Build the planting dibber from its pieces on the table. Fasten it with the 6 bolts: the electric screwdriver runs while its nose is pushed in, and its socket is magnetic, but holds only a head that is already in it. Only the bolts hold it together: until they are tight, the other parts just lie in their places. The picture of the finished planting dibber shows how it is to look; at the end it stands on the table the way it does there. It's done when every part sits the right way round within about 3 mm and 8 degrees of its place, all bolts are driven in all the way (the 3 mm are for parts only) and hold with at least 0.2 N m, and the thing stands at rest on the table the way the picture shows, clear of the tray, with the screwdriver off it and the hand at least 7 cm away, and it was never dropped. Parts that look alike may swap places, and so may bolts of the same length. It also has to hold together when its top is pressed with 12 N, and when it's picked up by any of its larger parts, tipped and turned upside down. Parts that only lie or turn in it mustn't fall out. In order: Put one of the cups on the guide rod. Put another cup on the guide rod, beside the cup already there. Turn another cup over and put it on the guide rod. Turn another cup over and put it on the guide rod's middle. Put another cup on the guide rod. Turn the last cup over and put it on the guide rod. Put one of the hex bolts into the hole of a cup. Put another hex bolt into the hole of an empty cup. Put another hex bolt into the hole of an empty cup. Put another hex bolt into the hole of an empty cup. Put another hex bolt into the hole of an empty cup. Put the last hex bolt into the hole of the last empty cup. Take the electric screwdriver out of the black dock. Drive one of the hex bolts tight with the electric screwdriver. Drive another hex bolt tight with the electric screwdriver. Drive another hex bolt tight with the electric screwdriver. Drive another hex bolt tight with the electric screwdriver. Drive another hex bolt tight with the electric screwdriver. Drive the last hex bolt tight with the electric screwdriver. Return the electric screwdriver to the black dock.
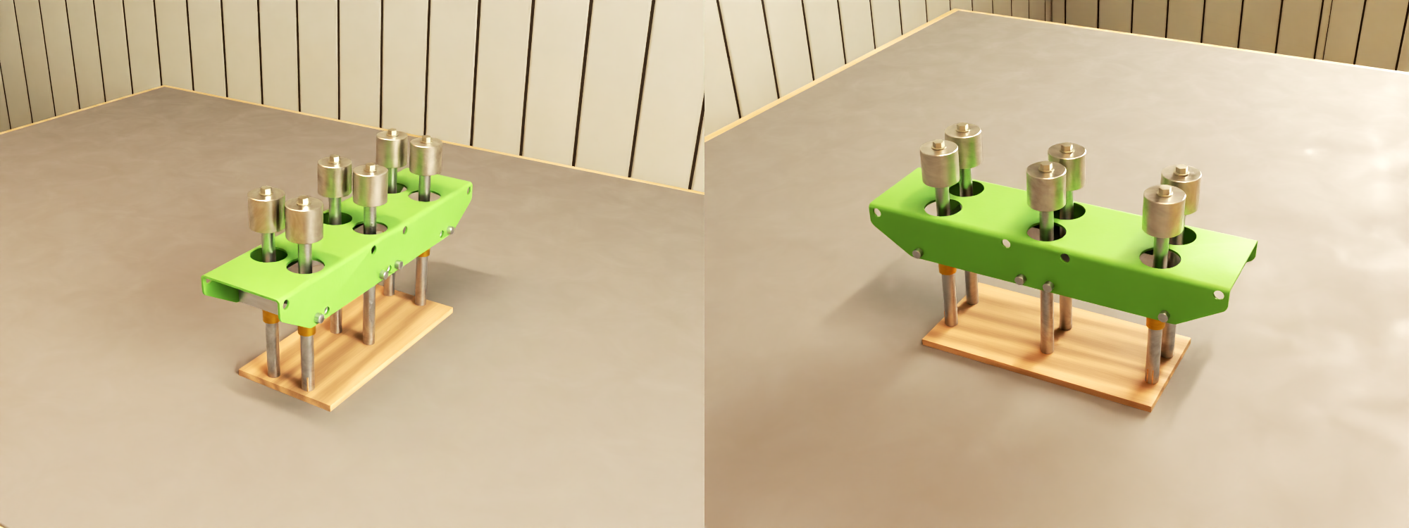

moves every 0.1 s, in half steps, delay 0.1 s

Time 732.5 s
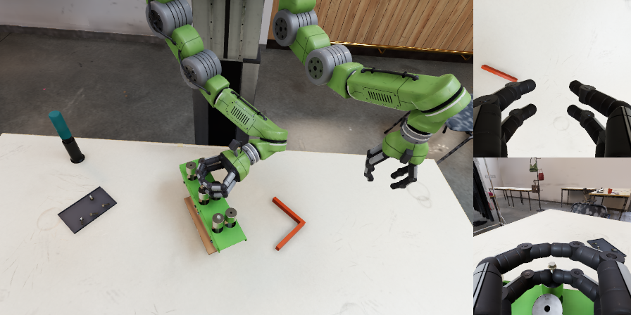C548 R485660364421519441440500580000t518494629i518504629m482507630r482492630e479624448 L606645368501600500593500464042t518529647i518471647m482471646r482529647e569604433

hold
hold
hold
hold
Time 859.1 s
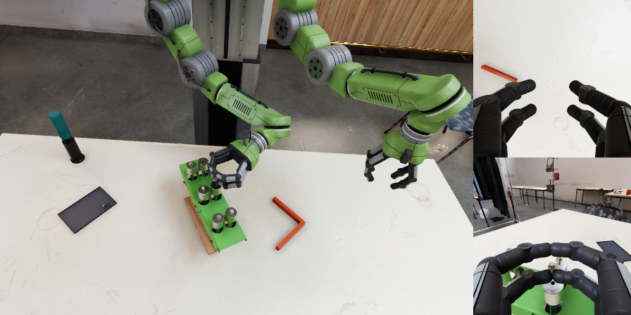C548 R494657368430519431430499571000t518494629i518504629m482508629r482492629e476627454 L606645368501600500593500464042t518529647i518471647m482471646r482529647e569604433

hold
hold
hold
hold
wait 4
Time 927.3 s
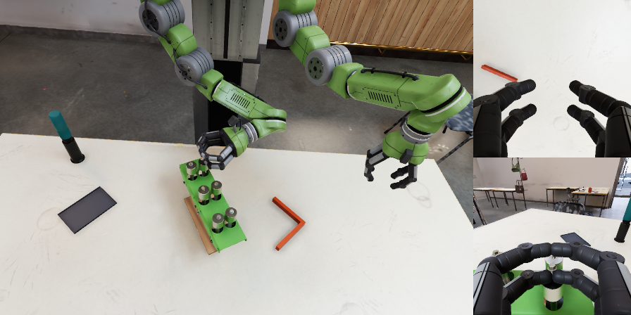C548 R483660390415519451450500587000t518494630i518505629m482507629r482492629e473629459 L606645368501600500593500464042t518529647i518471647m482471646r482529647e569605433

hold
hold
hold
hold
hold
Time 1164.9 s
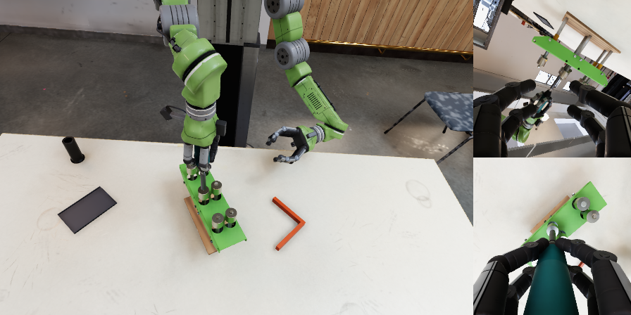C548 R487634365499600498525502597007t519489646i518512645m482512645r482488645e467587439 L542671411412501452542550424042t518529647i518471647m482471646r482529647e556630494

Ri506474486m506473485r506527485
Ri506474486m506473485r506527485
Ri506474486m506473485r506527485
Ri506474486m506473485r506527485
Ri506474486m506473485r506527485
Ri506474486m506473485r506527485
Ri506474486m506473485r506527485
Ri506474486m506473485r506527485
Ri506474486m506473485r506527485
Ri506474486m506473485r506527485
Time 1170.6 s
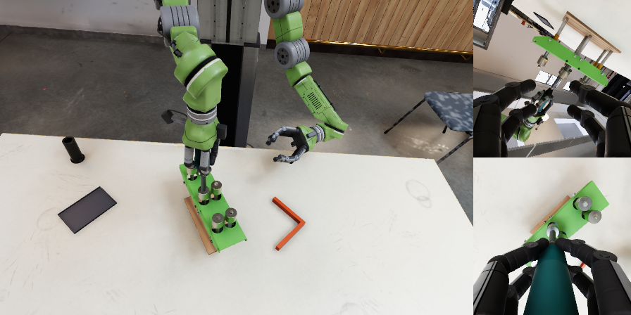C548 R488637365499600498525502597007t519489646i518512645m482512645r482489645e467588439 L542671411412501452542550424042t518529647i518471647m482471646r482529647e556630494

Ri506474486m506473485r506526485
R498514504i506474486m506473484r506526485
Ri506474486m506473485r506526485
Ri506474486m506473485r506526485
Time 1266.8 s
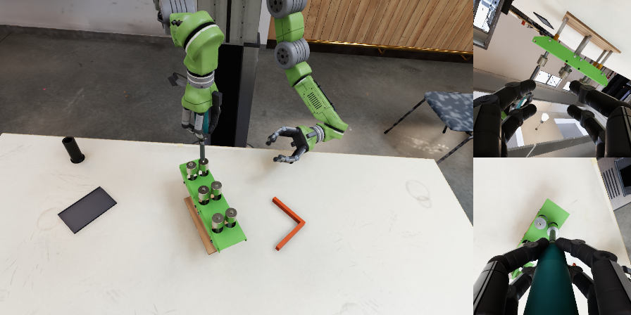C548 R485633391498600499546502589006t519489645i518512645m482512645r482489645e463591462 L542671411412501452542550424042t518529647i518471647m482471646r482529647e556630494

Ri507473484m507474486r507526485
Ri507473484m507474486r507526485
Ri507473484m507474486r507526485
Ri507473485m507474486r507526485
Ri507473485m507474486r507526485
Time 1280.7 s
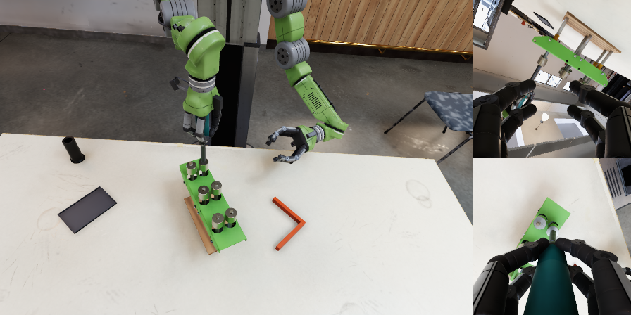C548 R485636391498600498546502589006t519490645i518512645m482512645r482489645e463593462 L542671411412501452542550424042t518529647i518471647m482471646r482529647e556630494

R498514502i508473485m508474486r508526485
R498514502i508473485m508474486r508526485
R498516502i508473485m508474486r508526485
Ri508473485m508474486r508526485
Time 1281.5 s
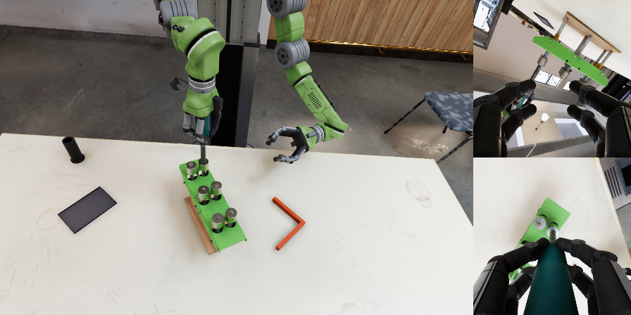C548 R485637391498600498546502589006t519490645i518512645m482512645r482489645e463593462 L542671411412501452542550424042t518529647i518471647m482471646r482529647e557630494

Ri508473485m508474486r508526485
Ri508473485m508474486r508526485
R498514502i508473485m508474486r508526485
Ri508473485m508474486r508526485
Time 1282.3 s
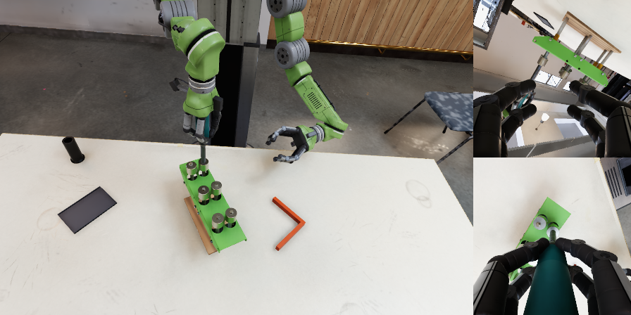C548 R485637391498600498546503589006t519490645i518512645m482512645r482489645e463594462 L542671411412501452542550424042t518529647i518471647m482471646r482529647e557630494

Ri508473485m508474486r508526485
Ri508473485m508474486r508526485
Ri508473485m508474486r508526485
Ri508473485m508474486r508526485
Ri508473485m508474486r508526485
Ri508473485m508474486r508526485
Ri508473485m508474486r508526485
Ri508473485m508474486r508526485
Ri508473485m508474486r508526485
Ri508473485m508474486r508526485
Ri508473485m508474486r508526485
Ri508473485m508474486r508526485
Ri508473485m508474486r508526485
Ri508473485m508474486r508526486
Ri508473485m508474486r508526486
Ri508473485m508474486r508526485
Ri508473485m508474486r508526485
Ri508473485m508474486r508526485
Ri508473485m508474486r508526486
Ri508473485m508474486r508526486
Ri508473485m508474486r508526485
Ri508473485m508474486r508526485
Ri508473485m508474486r508526486
Ri508473485m508474486r508526486
Ri508473485m508474486r508526486
Ri508473485m508474486r508526485
Ri508473485m508474486r508526485
Ri508473485m508474486r508526486
Ri508473485m508474486r508526486
Ri508473485m508474486r508526486
Ri508473485m508474486r508526486
Ri508473485m508474486r508526486
Ri508473485m508474486r508526486
Ri508473485m508474486r508526485
Ri508473485m508474486r508526485
Ri508473485m508474486r508526486
Ri508473485m508474486r508526486
Ri508473485m508474486r508526486
Ri508473485m508474486r508526486
Ri508473485m508474486r508526486
Ri508473485m508473486r508526486
Ri508473485m508473486r508526486
Ri508473485m508474486r508526486
Ri508473485m508474485r508526485
Ri508473485m508474486r508526486
Ri508473485m508474486r508526486
Ri508473485m508474486r508526485
Ri508473485m508474486r508526485
Ri508473485m508474486r508526485
R498514502i508473485m508474486r508526485
R498506502i508473485m508474486r508526485
R498498502i508473485m508474486r508526486
R496488504i508473485m508474486r508526485
R497480506i508473485m508474486r508526485
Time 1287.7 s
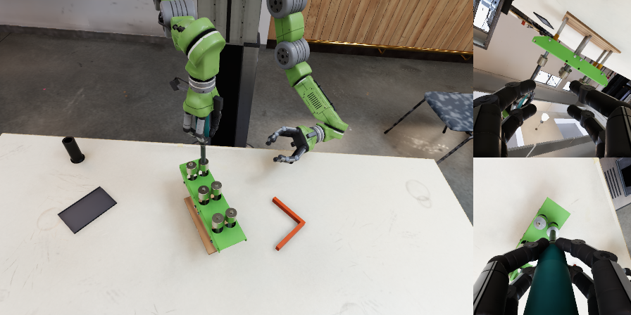C548 R485636391498600499546502589006t519490645i518512645m482512645r482489645e463593462 L542671411412501452542550424042t518529647i518471647m482471646r482529647e556630494

R496472504i508473485m508474486r508526485
R496464502i508473485m508474486r508526485
R496470504i508473485m508474486r508526485
R498478504i508473485m508474486r508526485
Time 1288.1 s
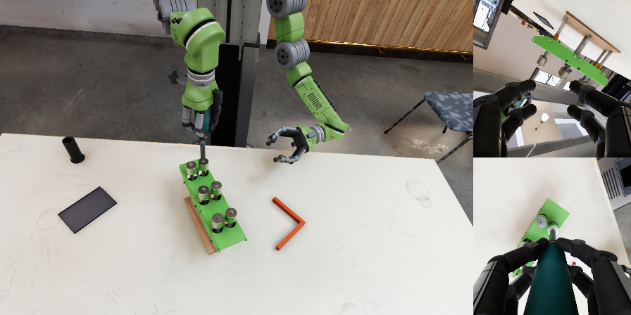C548 R485631391498600498546502589006t519489645i518512645m482512645r482489645e463591462 L542671411412501452542550424042t518529647i518471647m482471646r482529647e556630494

Ri508473485m508474486r508526485
Ri508473485m508474486r508526485
Ri508473485m508474486r508526485
R498496502i508473485m508474486r508526485
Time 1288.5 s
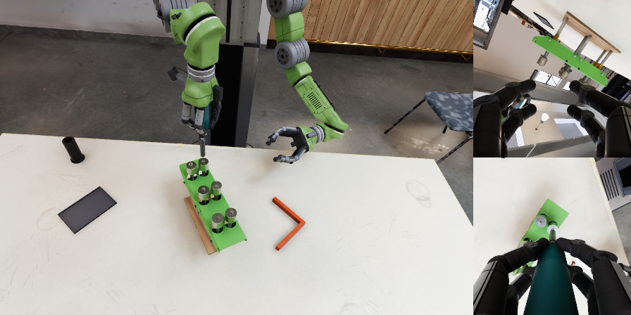C548 R485630391498600498546502589006t519489645i518512645m482512645r482489645e463589462 L542671411412501452542550424042t518529647i518471647m482471646r482529647e556630494

Ri508473485m508474486r508526485
Ri508473485m508474486r508526485
Ri508473485m508474486r508526485
Ri508473485m508474486r508526485
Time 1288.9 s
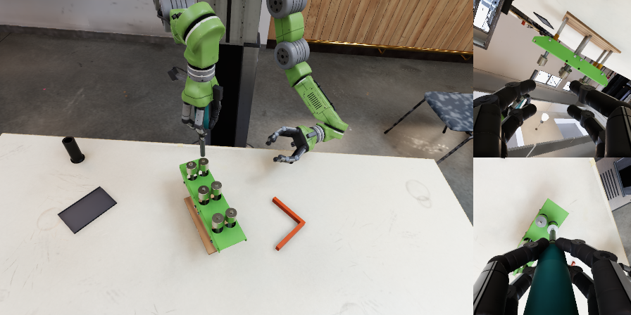C548 R485629391498600498546502589006t519489645i518512645m482512645r482489645e463589462 L542671411412501452542550424042t518529647i518471647m482471646r482529647e556630494

Ri508473485m508474486r508526485
Ri508473485m508474486r508526485
Ri508473485m508474486r508526485
Ri508473485m508474486r508526485
Ri508473485m508474486r508526485
Ri508473485m508474486r508526485
Ri508473485m508474486r508526485
Ri508473485m508474486r508526485
Ri508473485m508474486r508526485
Ri508473485m508474486r508526485
Ri508473485m508474486r508526485
Ri508473485m508474486r508526485
Ri508473485m508474486r508526485
Ri508473485m508474486r508526485
Ri508473485m508474486r508526485
Ri508473485m508474486r508526485
Ri508473485m508474486r508526485
Ri508473485m508474486r508526485
Ri508473485m508474486r508526485
Ri508473485m508474486r508526485
Ri508473485m508474486r508526485
Ri508473485m508474486r508526485
Ri508473485m508474486r508526485
Ri508473485m508474486r508526485
Ri508473485m508474486r508526485
Ri508473485m508474486r508526485
Ri508473485m508474486r508526485
Ri508473485m508474486r508526485
Ri508473485m508474486r508526485
Ri508473485m508474486r508526485
Ri508473485m508474486r508526485
Ri508473485m508474486r508526485
Ri508473485m508474486r508526485
Ri508473485m508474486r508526485
Ri508473485m508474486r508526485
Ri508473485m508474486r508526485
Ri508473485m508474486r508526485
Ri508473485m508474486r508526485
Ri508473485m508474486r508526485
Ri508473485m508474486r508526485
Ri508473485m508474486r508526485
Ri508473485m508474486r508526485
Ri508473485m508474486r508526485
Ri508473485m508474486r508526485
Ri508473485m508474486r508526485
Ri508473485m508474486r508526485
Ri508473485m508474486r508526485
Ri508473485m508474486r508526485
Ri508473485m508474486r508526485
Ri508473485m508474486r508526485
Ri508473485m508474486r508526485
Ri508473485m508474486r508526485
Ri508473485m508474486r508526485
Ri508473485m508474486r508526485
Ri508473485m508474486r508526485
Ri508473485m508474486r508526485
Ri508473485m508474486r508526485
Ri508473485m508474486r508526485
Ri508473485m508474486r508526485
Ri508473485m508474486r508526485
Ri508473485m508474486r508526485
Ri508473485m508474486r508526485
Ri508473485m508474486r508526485
Ri508473485m508474486r508526485
Ri508473485m508474486r508526485
Ri508473485m508474486r508526485
Ri508473485m508474486r508526485
Ri508473485m508474486r508526485
Ri508473485m508474486r508526485
Ri508473485m508474486r508526485
Ri508473485m508474486r508526485
Ri508473485m508474486r508526485
Ri508473485m508474486r508526485
Ri508473485m508474486r508526485
Ri508473485m508474486r508526485
Ri508473485m508474486r508526485
Ri508473485m508474486r508526485
Ri508473485m508474486r508526485
Ri508473485m508474486r508526485
Ri508473485m508474486r508526485
Ri508473485m508474486r508526485
Ri508473485m508474486r508526485
Ri508473485m508474486r508526485
Ri508473485m508474486r508526485
Ri508473485m508474486r508526485
Ri508473485m508474486r508526485
Ri508473485m508474486r508526485
Ri508473485m508474486r508526485
Ri508473485m508474486r508526485
Ri508473485m508474486r508526485
Ri508473485m508474486r508526485
Ri508473485m508474486r508526485
Ri508473485m508474486r508526485
Ri508473485m508474485r508526485
Ri508473485m508474485r508526485
Ri508473485m508474486r508526485
Ri508473485m508474486r508526485
Ri508473485m508474486r508526485
Ri508473485m508474486r508526485
Ri508473485m508474486r508526485
Ri508473485m508474486r508526485
Ri508473485m508474486r508526485
Ri508473485m508474486r508526485
Ri508473485m508474486r508526485
Ri508473485m508474486r508526485
Ri508473485m508474486r508526485
Ri508473485m508474486r508526485
Ri508473485m508474486r508526485
Ri508473485m508474486r508526485
Ri508473485m508474486r508526485
Ri508473485m508474486r508526485
Ri508473485m508474486r508526485
Ri508473485m508474486r508526485
Ri508473485m508474486r508526485
Ri508473485m508474486r508526485
Ri508473485m508474486r508526485
Ri508473485m508474486r508526485
Ri508473485m508474486r508526485
Ri508473485m508474486r508526485
Ri508473485m508474486r508526485
Ri508473485m508474486r508526485
Ri508473485m508474486r508526485
Ri508473485m508474486r508526485
Ri508473485m508474486r508526485
Ri508473485m508474486r508526485
Ri508473485m508474486r508526485
Ri508473485m508474486r508526485
Ri508473485m508474486r508526485
Ri508473485m508474486r508526485
Ri508473485m508474486r508526485
Ri508473485m508474486r508526485
Ri508473485m508474486r508526485
Rt497520489i508473485m508474486r508526485
Ri508473485m508474486r508526485
Ri508473485m508474486r508526485
Ri508473485m508474486r508526485
Ri508473485m508474486r508526485
Ri508473485m508474486r508526485
Ri508473485m508474486r508526485
Ri508473485m508474486r508526485
Ri508473485m508474486r508526485
Ri508473485m508474486r508526485
Ri508473485m508474486r508526485
Ri508473485m508474486r508526485
Ri508473485m508474486r508526485
Ri508473485m508474486r508526485
Ri508473485m508474486r508526485
Ri508473485m508474486r508526485
Ri508473485m508474486r508526485
Ri508473485m508474486r508526485
Ri508473485m508474486r508526485
Ri508473485m508474486r508526485
Ri508473485m508474486r508526485
Ri508473485m508474486r508526485
Ri508473485m508474486r508526485
Ri508473485m508474486r508526485
Ri508473485m508474486r508526485
Ri508473485m508474486r508526485
Ri508473485m508474486r508526485
Ri508473485m508474486r508526485
Ri508473485m508474486r508526485
Ri508473485m508474486r508526485
Ri508473485m508474486r508526485
Ri508473485m508474486r508526485
Ri508473485m508474486r508526485
Ri508473485m508474486r508526485
Ri508473485m508474486r508526485
Ri508473485m508474486r508526485
Ri508473485m508474486r508526485
Ri508473485m508474486r508526485
Ri508473485m508474486r508526485
Ri508473485m508474486r508526485
Ri508473485m508474486r508526485
Ri508473485m508474486r508526485
Ri508473485m508474486r508526485
Ri508473485m508474486r508526485
Ri508473485m508474486r508526485
Ri508473485m508474486r508526485
Ri508473485m508474486r508526485
Ri508473485m508474486r508526485
Ri508473485m508474486r508526485
Ri508473485m508474486r508526485
Ri508473485m508474486r508526485
Ri508473485m508474486r508526485
Ri508473485m508474486r508526485
Ri508473485m508474486r508526485
Ri508473485m508474486r508526485
Ri508473485m508474486r508526485
Ri508473485m508474486r508526485
Ri508473485m508474486r508526485
Ri508473485m508474486r508526485
Ri508473485m508474486r508526485
Ri508473485m508474486r508526485
Ri508473485m508474486r508526485
Ri508473485m508474486r508526485
Ri508473485m508474486r508526485
Ri508473485m508474486r508526485
Ri508473485m508474486r508526485
Ri508473485m508474486r508526485
Ri508473485m508474486r508526485
Ri508473485m508474486r508526485
Ri508473485m508474486r508526485
Ri508473485m508474486r508526485
Ri508473485m508474486r508526485
Ri508473485m508474486r508526485
Ri508473485m508474486r508526485
Ri508473485m508474486r508526485
Ri508473485m508474486r508526485
Ri508473485m508474486r508526485
Ri508473485m508474486r508526485
Ri508473485m508474486r508526485
Ri508473485m508474486r508526485
Ri508473485m508474486r508526485
Ri508473485m508474486r508526485
Ri508473485m508474486r508526485
Ri508473485m508474486r508526485
Ri508473485m508474486r508526485
Ri508473485m508474486r508526485
Ri508473485m508474486r508526485
Ri508473485m508474486r508526485
Ri508473485m508474486r508526485
Ri508473485m508474486r508526485
Ri508473485m508474486r508526485
Ri508473485m508474486r508526485
Ri508473485m508474486r508526485
Ri508473485m508474486r508526485
Ri508473485m508474486r508526485
Ri508473485m508474486r508526485
Ri508473485m508474486r508526485
Ri508473485m508474486r508526485
Ri508473485m508474486r508526485
Ri508473485m508474486r508526485
Ri508473485m508474486r508526485
Ri508473485m508474486r508526485
Ri508473485m508474486r508526485
Ri508473485m508474486r508526485
Ri508473485m508474486r508526485
Ri508473485m508474486r508526485
Ri508473485m508474486r508526485
Ri508473485m508474486r508526485
Ri508473485m508474486r508526485
Ri508473485m508474486r508526485
Ri508473485m508474486r508526485
Ri508473485m508474486r508526485
Ri508473485m508474486r508526485
Ri508473485m508474486r508526485
Ri508474485m508474486r508526485
Ri508474485m508474486r508526485
Ri508473485m508474486r508526485
Ri508473485m508474486r508526485
Ri508473485m508474486r508526485
Ri508474485m508474486r508526485
Ri508474485m508474486r508526485
Ri508473485m508474486r508526485
Ri508473485m508474486r508526485
R496492502500504500500i508473485m508474486r508526485
R492488499500508500500i508474485m508474486r508526485
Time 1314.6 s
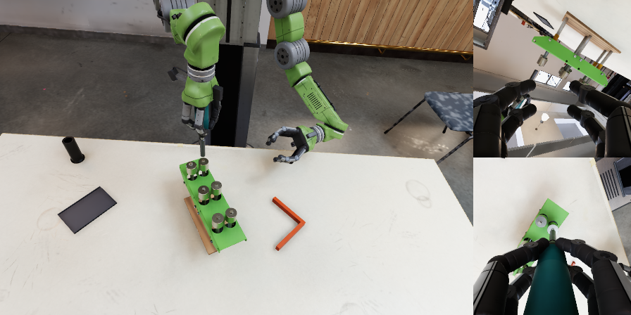C548 R485629391498600498546502589006t519489645i518512645m482512645r482489645e463589462 L542671411412501452542550424042t518529647i518471647m482471646r482529647e556630494

R486484495500518498500i508474485m508474486r508526485
R477482492500532498500i508473485m508474486r508526485e491482491
R473482490500540500500i508473485m508474486r508526485 Le502500498
R473488490500540500500i508474485m508474486r508526485e491490489
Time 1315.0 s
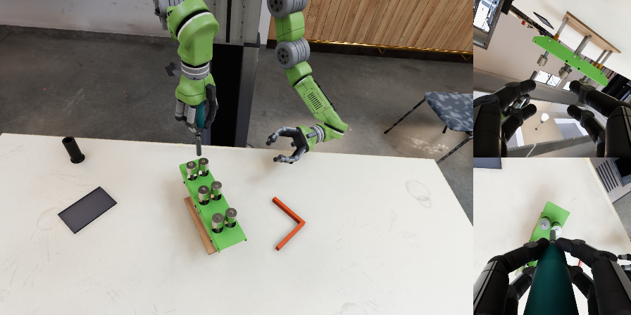C548 R482626389499600499561502579006t519489645i518512645m482512645r482489645e462587461 L542671411412501452542550424042t518529647i518471647m482471646r482529647e557630494

R475498492500534500500i508474485m508474486r508526485e491494493
R479502492498528500500i508473485m508474486r508526485
R486510495498522500500i508473485m508474486r508526485
R492512499500516500500i508474485m508474486r508526485
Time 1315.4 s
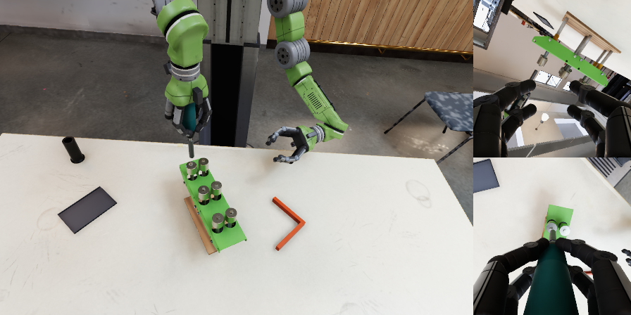C548 R477627387498600499578502562006t519489645i518512645m482512645r482489645e460586459 L542671411412501452542550424042t518529647i518471647m482471646r482529647e557629494

R498506500500508500500i508474485m508474486r508526485
Ri508474485m508474486r508526485
Ri508473485m508474486r508526485
Ri508473485m508474486r508526485
Ri508474485m508474486r508526485
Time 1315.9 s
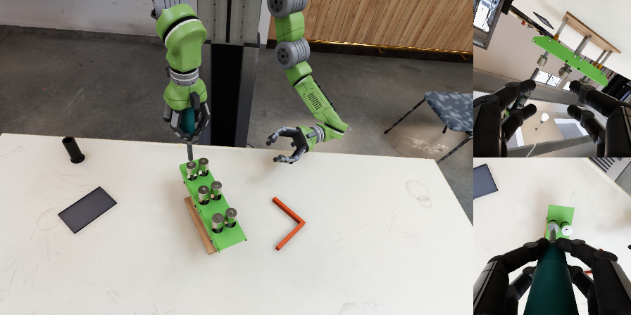C548 R477629386498600499581502558006t519489645i518512645m482512645r482489645e460588459 L542671411412501452542550424042t518529647i518471647m482471646r482529647e557630494

Ri508474485m508474486r508526485
Ri508474485m508474486r508526485
Ri508474485m508474486r508526485
Ri508474485m508474486r508526485
Ri508474485m508474486r508526485
Ri508474485m508474486r508526485
Ri508474485m508474486r508526485
Ri508474485m508474486r508526485
Ri508474485m508474486r508526485
Ri508474485m508474486r508526485
Ri508474485m508474486r508526485
Ri508474485m508474486r508526485
Ri508474485m508474486r508526485
Ri508474485m508474486r508526485
Ri508474485m508474486r508526485
Ri508474485m508474486r508526485
Ri508474486m508474486r508526485
Ri508474486m508474486r508526485
Ri508474485m508474486r508526485
Ri508473485m508474486r508526485
Ri508473485m508474486r508526485
Ri508474485m508474486r508526485
Ri508474485m508474486r508526485
Ri508474485m508474486r508526485
Ri508473485m508474486r508526485
Ri508473485m508474486r508526485
Ri508474485m508474486r508526485
Ri508474485m508474486r508526485
Ri508474485m508474486r508526485
Ri508473485m508474486r508526485
Ri508473485m508474486r508526485
Ri508474485m508474486r508526485
Ri508474485m508474486r508526485
Ri508474485m508474486r508526485
Ri508473485m508474486r508526485
Ri508473485m508474486r508526485
Ri508474485m508474486r508526485
Ri508474485m508474486r508526485
Ri508474485m508474486r508526485
Ri508473485m508474486r508526485
Ri508473485m508474486r508526485
Ri508474485m508474486r508526485
Ri508474485m508474486r508526485
Ri508474485m508474486r508526485
Ri508473485m508474486r508526485
Ri508473485m508474486r508526485
Ri508474485m508474486r508526485
Ri508474485m508474486r508526485
Ri508474485m508474486r508526485
Ri508473485m508474486r508526485
Ri508473485m508474486r508526485
Ri508474485m508474486r508526485
Ri508474485m508474486r508526485
Ri508474485m508474486r508526485
Ri508473485m508474486r508526485
Ri508473485m508474486r508526485
Ri508474485m508474486r508526485
Ri508474485m508474486r508526485
Ri508474485m508474486r508526485
Ri508473485m508474486r508526485
Ri508473485m508474486r508526485
Ri508474485m508474486r508526485
Ri508474485m508474486r508526485
Ri508474485m508474486r508526485
Ri508473485m508474486r508526485
Ri508473485m508474486r508526485
Ri508474485m508474486r508526485
Ri508474485m508474486r508526485
Ri508474485m508474486r508526485
Ri508473485m508474486r508526485
Ri508473485m508474486r508526485
Ri508474485m508474486r508526485
Ri508474485m508474486r508526485
Ri508474485m508474486r508526485
Ri508473485m508474486r508526485
Ri508473485m508474486r508526485
Ri508474485m508474486r508526485
Ri508474485m508474486r508526485
Ri508474485m508474486r508526485
Ri508473485m508474486r508526485
Ri508473485m508474486r508526485
Ri508474485m508474486r508526485
Ri508474485m508474486r508526485
Ri508474485m508474486r508526485
Ri508473485m508474486r508526485
Ri508473485m508474486r508526485
Ri508474485m508474486r508526485
Ri508474485m508474486r508526485
Ri508474485m508474486r508526485
Ri508473485m508474486r508526485
Ri508473485m508474486r508526485
Ri508474485m508474486r508526485
Ri508474485m508474486r508526485
Ri508474485m508474486r508526485
Ri508473485m508474486r508526485
R498500504i508473485m508474486r508526485
R498506504i508474485m508474486r508526485
R498508504i508474485m508474486r508526485
R498508502i508474485m508474486r508526485
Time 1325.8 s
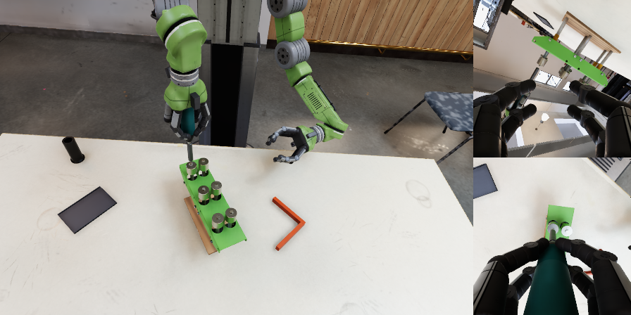C548 R477630386498600499581502558006t519490645i518512645m482512645r482489645e460588459 L542671411412501452542550424042t518529647i518471647m482471646r482529647e557630494

R498508502i508473485m508474486r508526485
R498506502i508473485m508474486r508526485
R498504502i508474485m508474486r508526485
Ri508474485m508474486r508526485
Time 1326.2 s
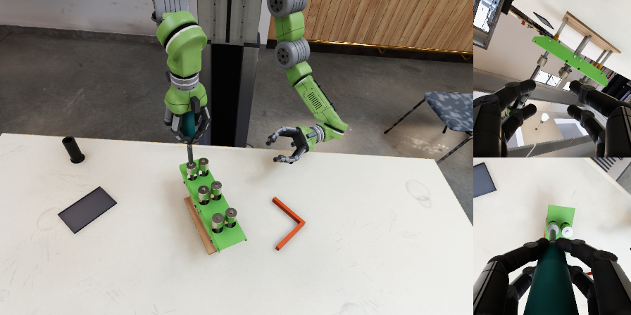C548 R477632386498600499581502558006t519489645i518512645m482512645r482489645e460590459 L542671411412501452542550424042t518529647i518471647m482471646r482529647e557630494

R498498502i508474485m508474486r508526485
R498498500i508474485m508474486r508526485
Ri508474485m508474486r508526485
R498498500i508473485m508474486r508526485
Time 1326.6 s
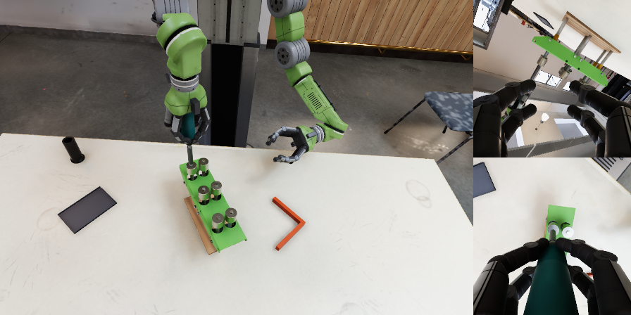C548 R477633386498600499581502558006t519490645i518512645m482512645r482489645e460590459 L542671411412501452542550424042t518529647i518471647m482471646r482529647e557630494

Ri508474485m508474486r508526485
Ri508474485m508474486r508526485
R500498502i508474485m508474486r508526485
Ri508473485m508474486r508526485
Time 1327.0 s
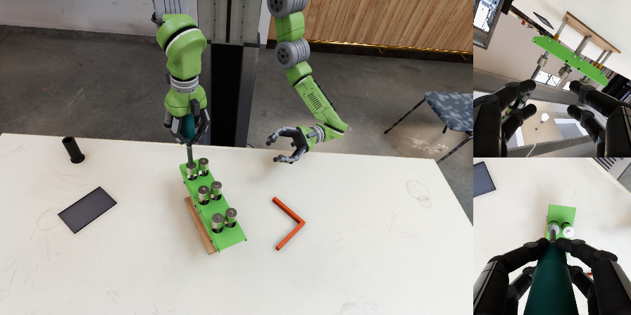C548 R477633386498600499581502558006t519490645i518512645m482512645r482489645e460590459 L542671411412501452542550424042t518529647i518471647m482471646r482529647e557630494

R498498504i508473485m508474486r508526485
Ri508474485m508474486r508526485
R499496506i508474485m508474486r508526485
R500494506i508473485m508474486r508526485
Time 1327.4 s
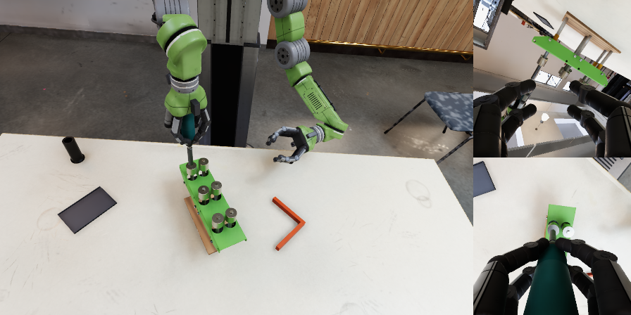C548 R477633386498600499581502558006t519490645i518512645m482512645r482489645e460591459 L542671411412501452542550424042t518529647i518471647m482471646r482529647e557630494

R500496506i508474485m508474486r508526485
Ri508474485m508474486r508526485
R498496504i508474485m508474486r508526485
Ri508474485m508474486r508526485
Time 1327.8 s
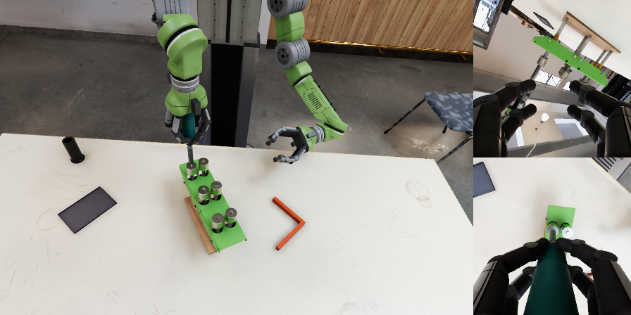C548 R477633386498600499581502558006t519490645i518512645m482512645r482489645e460591459 L542671411412501452542550424042t518529647i518471647m482471646r482529647e557630494

Ri508474485m508474486r508526485
Ri508474485m508474486r508526485
Ri508474485m508474486r508526485
Ri508474485m508474486r508526485
Ri508474485m508474486r508526485
Ri508474485m508474486r508526485
Ri508474485m508474486r508526485
Ri508474485m508474486r508526485
Ri508474485m508474486r508526485
Ri508474485m508474486r508526485
Ri508474485m508474486r508526485
Ri508474485m508474486r508526485
Ri508474485m508474486r508526485
Ri508474485m508474486r508526485
Ri508474485m508474486r508526485
Ri508474485m508474486r508526485
Ri508474485m508474486r508526485
Ri508474485m508474486r508526485
Ri508474485m508474486r508526485
Ri508474485m508474486r508526485
Ri508474485m508474486r508526485
Ri508474485m508474486r508526485
Ri508474485m508474486r508526485
Ri508474485m508474486r508526485
Ri508474485m508474486r508526485
Ri508474485m508474486r508526485
Ri508474485m508474486r508526485
Ri508474485m508474486r508526485
Ri508474485m508474486r508526485
Ri508474485m508474486r508526485
Ri508474485m508474486r508526485
Ri508474485m508474486r508526485
Ri508474485m508474486r508526485
Ri508474485m508474486r508526485
Ri508474485m508474486r508526485
Ri508474485m508474486r508526485
Ri508474485m508474486r508526485
Ri508474485m508474486r508526485
Ri508474485m508474486r508526485
Ri508474485m508474486r508526485
Ri508474485m508474486r508526485
Ri508474485m508474486r508526485
Ri508474485m508474486r508526485
Ri508474485m508474486r508526485
Ri508474485m508474486r508526485
Ri508474485m508474486r508526485
Ri508474485m508474486r508526485
Ri508474485m508474486r508526485
Ri508474485m508474486r508526485
Ri508474485m508474486r508526485
Ri508474485m508474486r508526485
Ri508474485m508474486r508526485
Ri508474485m508474486r508526485
Ri508474485m508474486r508526485
Ri508474485m508474486r508526485
Ri508474485m508474486r508526485
Ri508474485m508474486r508526485
Ri508474485m508474486r508526485
Ri508474485m508474486r508526485
R496498502i508474485m508474486r508526485
R496500502i508474485m508474486r508526485
Ri508474485m508474486r508526485
R500498500i508474485m508474486r508526485
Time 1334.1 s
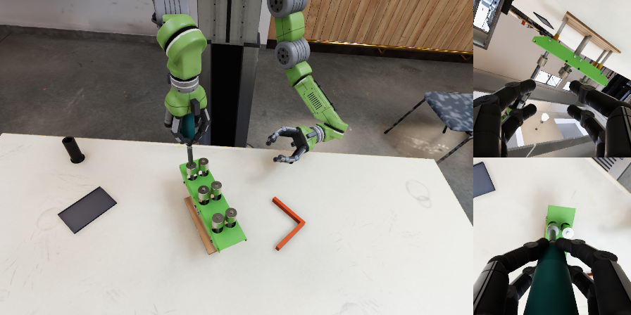C548 R477634386498600499581502558006t519490645i518512645m482512645r482489645e460591460 L542671411412501452542550424042t518529647i518471647m482471646r482529647e557630494

R500496502i508474485m508474486r508526485
R500498504i508474485m508474486r508526485
R500498506i508474485m508474486r508526485
R500498506i508474485m508474486r508526485
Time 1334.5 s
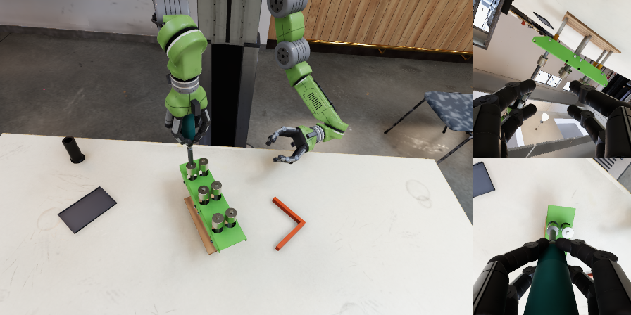C548 R477634386498600499581502558006t519490645i518512645m482512645r482489645e460591459 L542671411412501452542550424042t518529647i518471647m482471646r482529647e557630494

R498498504i508474485m508474486r508526485
R496498502i508474485m508474486r508526485
R496498500i508474485m508474486r508526485
R498498500i508474485m508474486r508526485
